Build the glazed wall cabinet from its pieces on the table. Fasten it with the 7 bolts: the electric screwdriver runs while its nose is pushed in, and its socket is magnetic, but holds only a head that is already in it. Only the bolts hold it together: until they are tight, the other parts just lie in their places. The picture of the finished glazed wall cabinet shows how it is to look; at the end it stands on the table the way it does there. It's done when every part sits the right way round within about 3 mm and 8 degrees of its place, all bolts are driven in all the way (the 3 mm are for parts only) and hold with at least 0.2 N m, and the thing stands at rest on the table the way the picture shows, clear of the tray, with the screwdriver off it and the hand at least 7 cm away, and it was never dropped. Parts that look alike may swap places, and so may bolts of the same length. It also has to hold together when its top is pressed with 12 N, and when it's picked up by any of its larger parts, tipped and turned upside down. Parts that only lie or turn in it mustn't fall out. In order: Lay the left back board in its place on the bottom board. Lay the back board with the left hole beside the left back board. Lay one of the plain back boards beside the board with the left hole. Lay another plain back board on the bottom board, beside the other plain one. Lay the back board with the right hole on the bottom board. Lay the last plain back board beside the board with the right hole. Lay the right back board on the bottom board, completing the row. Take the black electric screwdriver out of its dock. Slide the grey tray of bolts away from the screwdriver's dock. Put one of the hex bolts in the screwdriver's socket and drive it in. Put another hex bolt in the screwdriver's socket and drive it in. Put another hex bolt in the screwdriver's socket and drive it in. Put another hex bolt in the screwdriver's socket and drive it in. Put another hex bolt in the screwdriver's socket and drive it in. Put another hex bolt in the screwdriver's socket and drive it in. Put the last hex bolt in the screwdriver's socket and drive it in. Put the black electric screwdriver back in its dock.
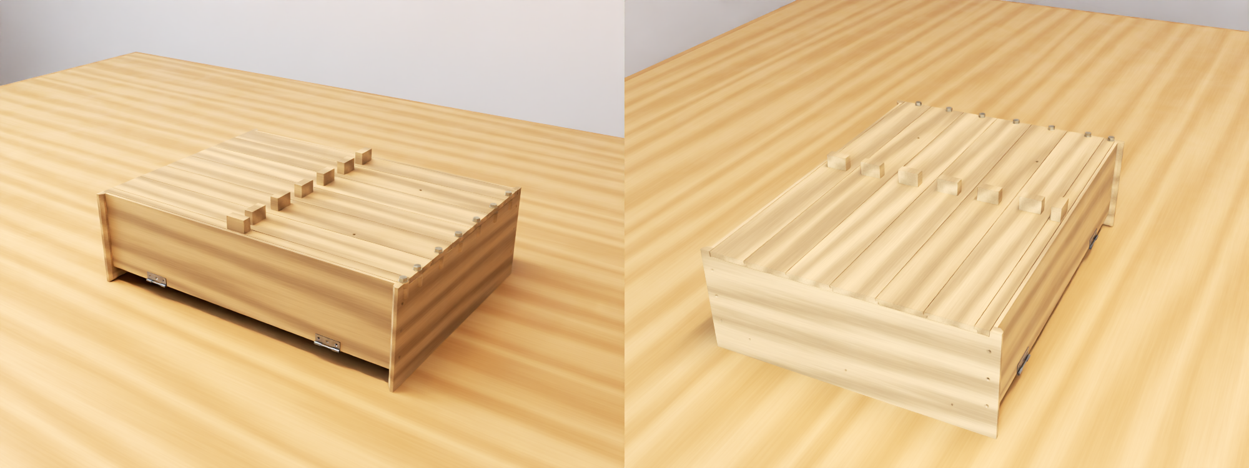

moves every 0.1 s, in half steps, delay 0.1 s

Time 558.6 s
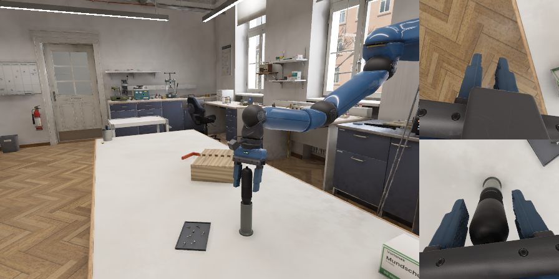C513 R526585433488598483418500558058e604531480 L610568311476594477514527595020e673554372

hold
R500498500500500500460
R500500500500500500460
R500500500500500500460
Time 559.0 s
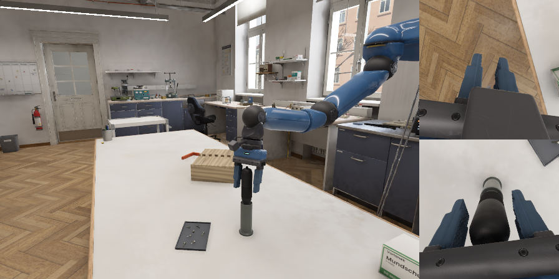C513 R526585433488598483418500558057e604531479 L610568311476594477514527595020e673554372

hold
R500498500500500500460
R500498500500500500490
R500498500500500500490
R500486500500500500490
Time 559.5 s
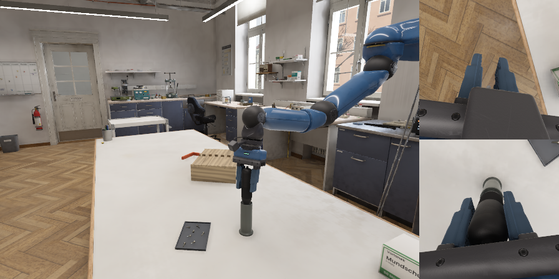C513 R526585433488598483418500558038e604530479 L610568311476594477514527595020e673554372

R500470500
R500448500
R500432504
R500426504
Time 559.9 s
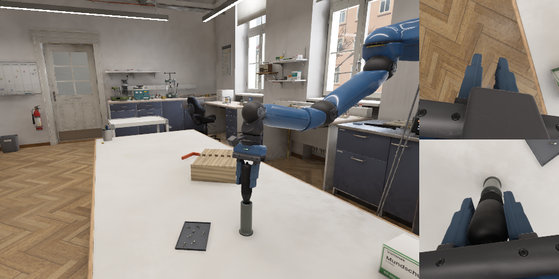C513 R525578433488598483418500558038e603529479 L610568311476594477514527595020e673554372

R502426500
R502430496
R500430498
R500436500
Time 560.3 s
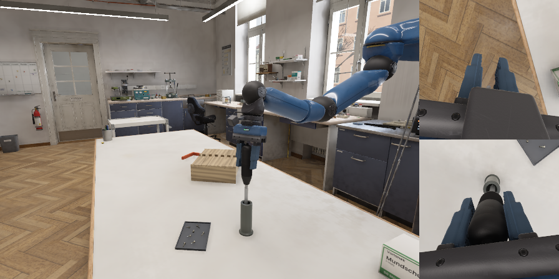C513 R525562433488598483418500558038e601524478 L610568311476594477514527595020e673554372

R502448500
R502468500
R502484500
hold
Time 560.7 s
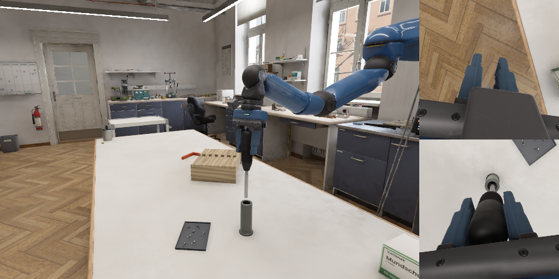C513 R525553433488598483418500558038e600521478 L610568311476594477514527595020e673554372

hold
hold
hold
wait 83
R500492502
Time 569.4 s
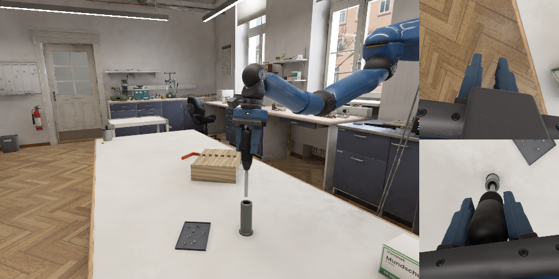C513 R525553433488598483418500558038e600521478 L610568311476594477514527595020e673554372

R500478504498500504500
R498464504495500508500
R494452501493500511500
R492448501493500511500
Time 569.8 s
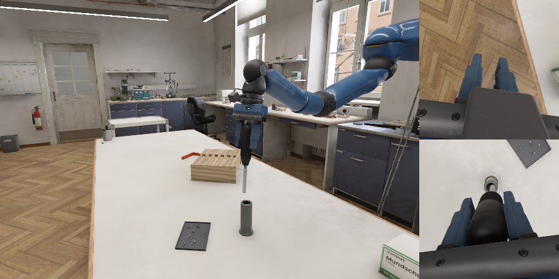C513 R524547433483597480418498558038e600522478 L610568311476594477514527595020e673554372

R496458500495500510500
R498472500497500506500
hold
hold
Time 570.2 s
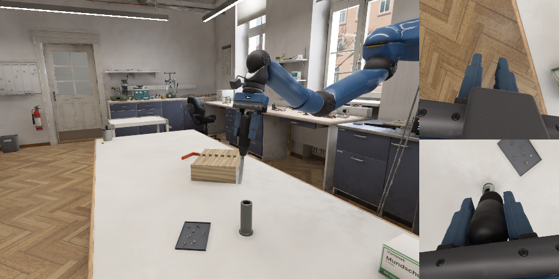C513 R523541433479595478419495558038e600521478 L610568311476594477514527595020e673554372

hold
hold
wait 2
B500495494
B501482479
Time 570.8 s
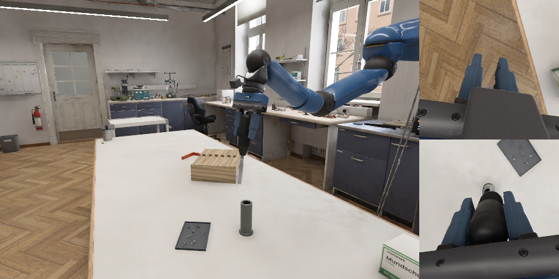C513 R523541435479595478419495558038e600521480 L609568311476594477514527595020e672554373

B501467462
R492498517 B501457451
B501456449
B501462456
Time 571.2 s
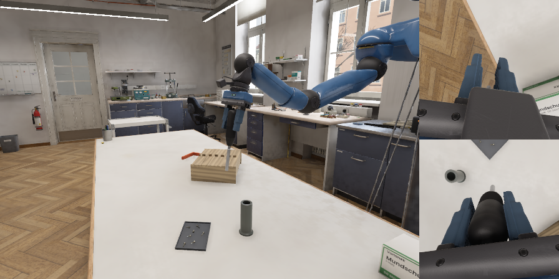C513 R512541477476595481428496569038e595521511 L580568344473594480527527592020e652554395

R509494495500500502500 B500476472
B500490487
R513488473 B503489484
B507475468
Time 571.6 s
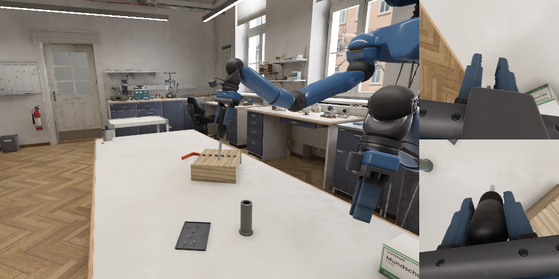C513 R510540497474595483432495574038e594521526 L569568359471594482533527590020e643554407

B509461453
B510454446
B510457450
B507469464
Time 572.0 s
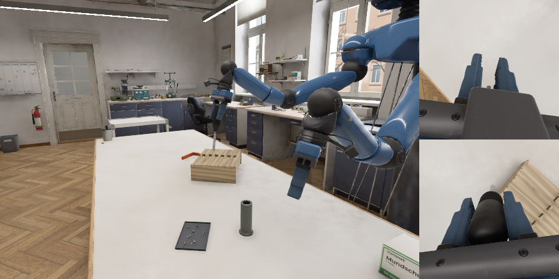C513 R503543547473595486444497583038e592521560 L541568402470594486547528584020e623554434

B503486483
B503492488
B509483475
B515469458
